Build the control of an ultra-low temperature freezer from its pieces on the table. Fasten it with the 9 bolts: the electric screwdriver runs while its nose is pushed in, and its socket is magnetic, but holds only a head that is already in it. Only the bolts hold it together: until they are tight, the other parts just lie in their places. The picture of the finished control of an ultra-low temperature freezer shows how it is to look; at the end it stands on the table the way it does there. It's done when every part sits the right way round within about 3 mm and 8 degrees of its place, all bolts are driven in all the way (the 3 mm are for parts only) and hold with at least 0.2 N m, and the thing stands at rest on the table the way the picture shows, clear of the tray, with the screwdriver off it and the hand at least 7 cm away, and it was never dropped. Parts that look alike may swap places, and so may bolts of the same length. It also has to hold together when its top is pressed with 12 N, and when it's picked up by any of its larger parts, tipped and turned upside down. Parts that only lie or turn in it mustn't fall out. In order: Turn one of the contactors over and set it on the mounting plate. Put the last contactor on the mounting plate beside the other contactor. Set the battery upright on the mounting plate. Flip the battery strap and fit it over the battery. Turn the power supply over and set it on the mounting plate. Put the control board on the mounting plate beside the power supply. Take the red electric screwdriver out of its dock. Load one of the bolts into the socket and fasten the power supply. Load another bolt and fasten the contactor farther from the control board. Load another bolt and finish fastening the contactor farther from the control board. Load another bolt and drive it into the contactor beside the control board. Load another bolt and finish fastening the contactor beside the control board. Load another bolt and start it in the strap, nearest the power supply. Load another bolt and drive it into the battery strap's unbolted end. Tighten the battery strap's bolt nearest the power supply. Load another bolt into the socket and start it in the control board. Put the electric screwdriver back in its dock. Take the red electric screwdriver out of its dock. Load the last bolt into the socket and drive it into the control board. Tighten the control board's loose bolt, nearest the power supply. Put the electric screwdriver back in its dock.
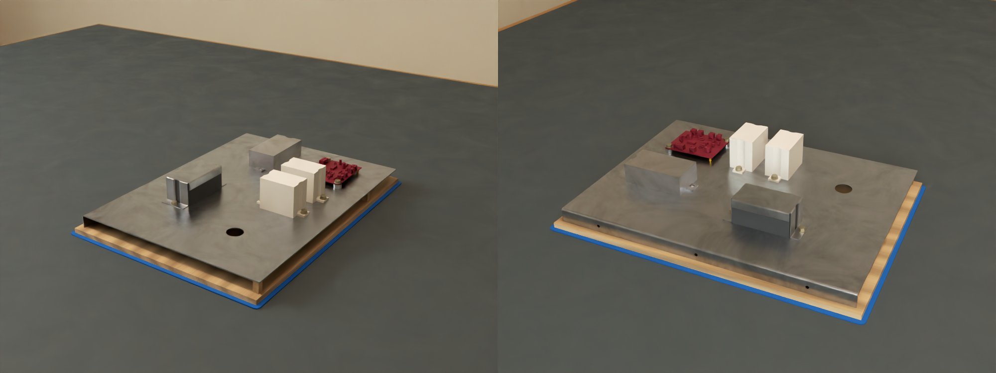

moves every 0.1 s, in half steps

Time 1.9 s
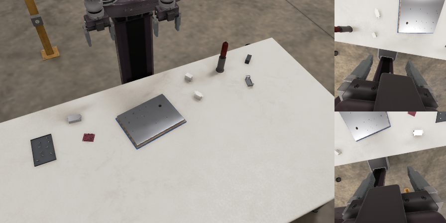C553 R432712507500600500409500458094e432597547 L504711525501600500409501459094e511603572

R500498502 L500498502
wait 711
R501496504 L501496504
R501482504 L501480504
R504466501500498500493 L504464501500500500494
R518474490500482500500 L519486494500494500500
R538498475500464500485 L538522486500488500493
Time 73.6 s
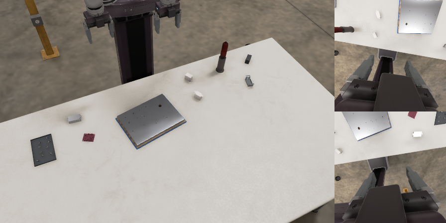C553 R434707507500600500412500453087e432595550 L506707524501600500409501458088e512602574

R551532462500452500500 L550558477500484500500
R558558455500444500492 L553582472500484500493
R560568454500442498500 L553592472500484500500
R561570458500442498491 L554592474498482498494
R559570461498442498500 L553590478498482498500
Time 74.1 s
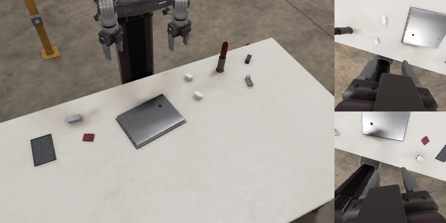C553 R449721494500600501445501417062e440605531 L520728517500600501417501444069e519615558

R555570461498442498493 L551590481498484498493
R553568462498444498500 L553590478498484498500
R552564464498448498497 L555592478498484498494
R543550470498458498500 L554592476498482498500
R531534481498470498500 L552590476498482498493
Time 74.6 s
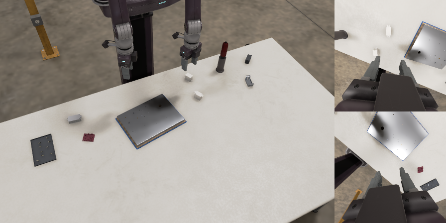C553 R462739484499600501491501400052e451620516 L534753510500600501427501432056e528635544

R515518493498484498500 L551590479498484498500
R504504499 L551590479498484498496
L545584480498486498500
L537576484498488498500
L524564489498492498500
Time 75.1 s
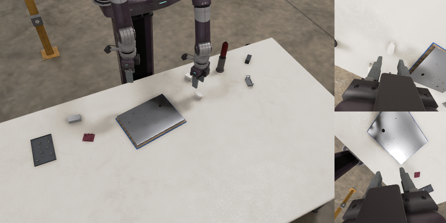C553 R464741482500600500498500400052e452623515 L546777504500600501437501423045e537659537

L511554496
L504546499498498498500
L500538500
L498522500
hold
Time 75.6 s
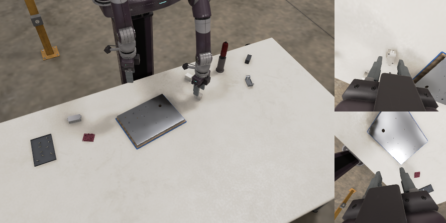C553 R464741482500600500498500400052e452623515 L548788503501600501438501421045e538671536

L500498502498500500500
hold
hold
hold
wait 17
L498502502
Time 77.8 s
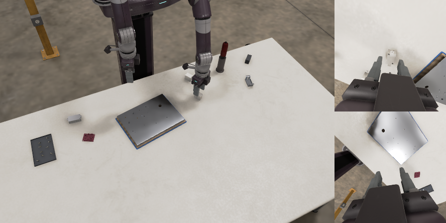C553 R464741482500600500498500400052e452623515 L548788503500600500438500421045e538670537

L500516500
L500526500
L500530500
L500526500500498500500
hold
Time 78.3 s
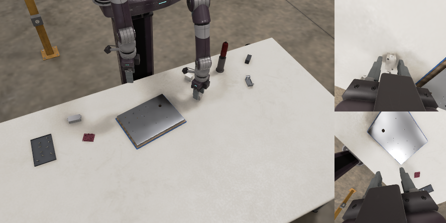C553 R464741482500600500498500400052e452623515 L548795502500600501439501421045e538677537

hold
hold
hold
L500500502500500500460
L500500502500500500460
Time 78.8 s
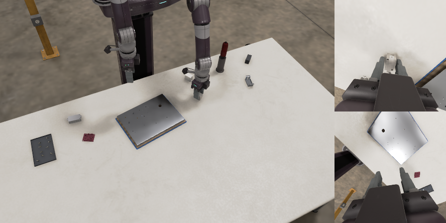C553 R464741482500600500498500400052e452623515 L548795502500600500439501421024e538678537

L498498502500500500466
hold
hold
L500498502
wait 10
R502502491498500498500 L500484502
R509504474491500496500 L500464502
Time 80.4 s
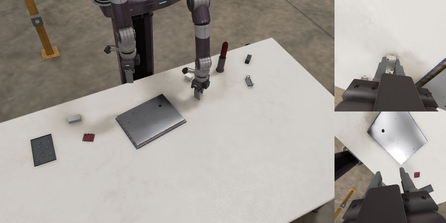C553 R464741482500600499498499400052e452623515 L548794503500600500439500421024e538677537

R516506451480500492500 L503438505
R522508430471502490500 L509416514500496500500
R526508413464502487500 L523408530500490500500
R528504404460502484500 L538412545502486500500
R527498400458502485500 L554426533495486497500
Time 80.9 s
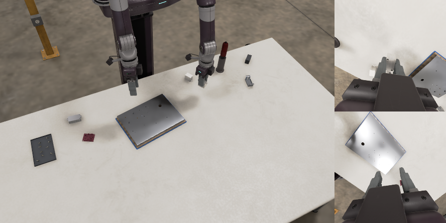C553 R470744461510596473495474404052e453629511 L553774508501600499444500417024e541655540

R525492396455504483500 L564442504484488493500
R523488397453504483500 L568464465470494486500
R521482397451502482500 L566484426458500478500
R521472399447500483500 L565486402449502474500
R524462403443494484500 L568478397445504471500
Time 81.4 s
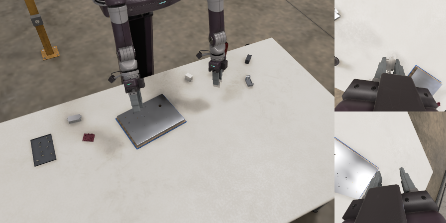C553 R476741433521574436487437423052e452639505 L570765495514594470446482418024e547650544

R536458421444482488500 L571466403444504467500
R552460448449466493500 L568452408443502465500
R565466478454456498500 L557440412443512463500
R568474504463450500500 L537430414446526458500
R568482522470450502500 L502434426454540459500
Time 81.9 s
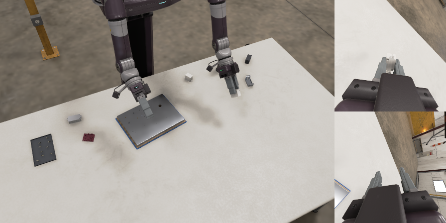C553 R490732421548541423502411454052e452649502 L585752469532560426429463440024e550658545

R565490535474450502500 L469442441465550462500
R561494546478450501500 L442458457474556467500
R557496555482450500500 L428468469480558472500
R552498560484448499500 L420474480483558477500
R545502568485448499500 L415480494486558481500
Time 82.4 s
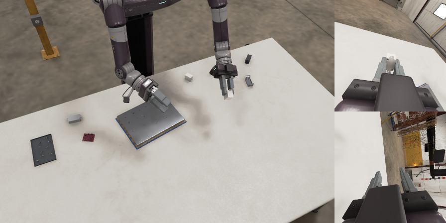C553 R507731432578529444520405477052e451655500 L570742458502534406403478490024e552663545

R538502574487450499500 L409486505486558483500
R533506579489450496500 L407490514486558485500
R528506584491450496500 L407492524487558488500
R521508588493450495500 L409494534488556490500
R512508592495450495500 L412496546489556494500
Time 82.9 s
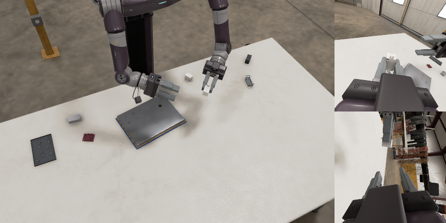C553 R516733452595523481523403497052e450660499 L546739463459525412409493540024e553665545

R504510593498450492500 L413496554489558496500
R496506593500450490500 L417496563488556501500
R487506593502452489500 L423494572487556505500
R481498590505454485500 L433486576486554509500
R475490583508456480500 L444476580485552516500
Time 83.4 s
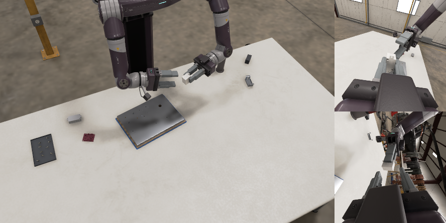C553 R515735476596514523513401505052e449667497 L526738480421515440439499579024e555669546

R475486565510464481500 L456472571485542517500
R481486545511476483500 L471474553487530517500
R488490529508486488500 L482480532493518514500
R495494513 L491490516
hold
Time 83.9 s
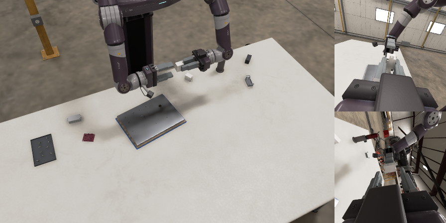C553 R511732487591500541500400500052e449673497 L519732491409501459459499591024e555673546

hold
hold
R498498502
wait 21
R501498504
R511498512
R520498518500502498500
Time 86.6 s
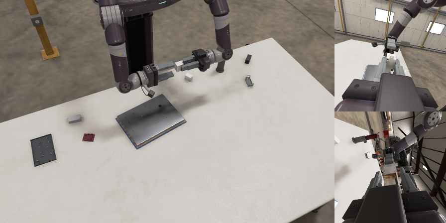C553 R513732488591500542500400500052e450673497 L519732492409501459459499591024e555673546

R522498518
R521498514
R521498514
R519498510
R510498508
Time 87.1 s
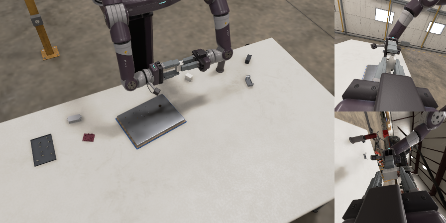C553 R518732491591499541499400500052e454673499 L519732492409501459459499591024e555673546

hold
hold
R498498500500500500460
R498498500500500500460
R498498502500500500460
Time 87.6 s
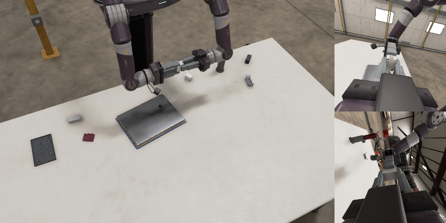C553 R518732491591499541500400500037e454673499 L519732492409501459459499591024e555673546

R498498502500500500490 L500498502
R498498502500500500490
R498498502500500500490
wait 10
L500498502498500500515
L500498502498500500513
hold
hold
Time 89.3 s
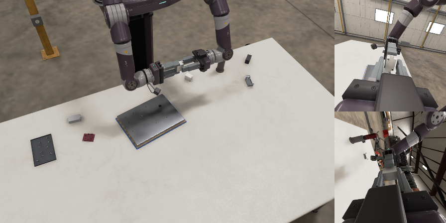C553 R518732491591499541500400500037e454672499 L520732492409500459459500591037e555673546

hold
hold
hold
L498498502
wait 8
L514498509
L532498518500500498500
L555502509502492489500
L569508489502480479500
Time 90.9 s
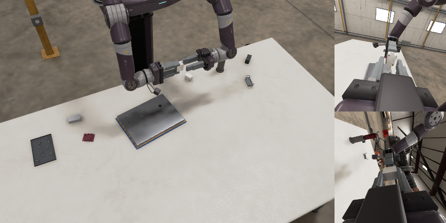C553 R518732491591499541500400500037e454672499 L526733493410503457457501590037e559672548

L572508462503466475500
L568502436503454475500
R486500493498502500500 L570494427503448477500
R473504479497504503500 L577488432504444483500
R486518452488518513500 L584484443506444489500
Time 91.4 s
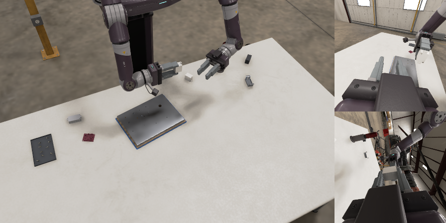C553 R516733489592501539500400501037e452673498 L546733477436521426426511566037e561663551

R510532424478534523500 L588484452507444492500
R521530407478546523500 L593484466507442494500
R517520398483554518500 L597486477508442498500
R506510394489556515500 L597488487508442500500
R496506395495556513500 L596492498509442504500
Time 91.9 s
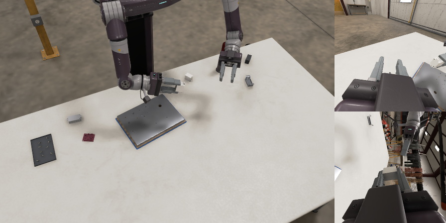C553 R518740464598521499521403510037e451668498 L571730467482528406403511522037e560655553

R486502397498556511500 L594494510510442506500
R476502401500556510500 L591498523512442510500
R465502405504558509500 L586502537515442513500
R454504412506558507500 L580506550518442517500e492466500
R445506418508558507500 L566516568523442520500
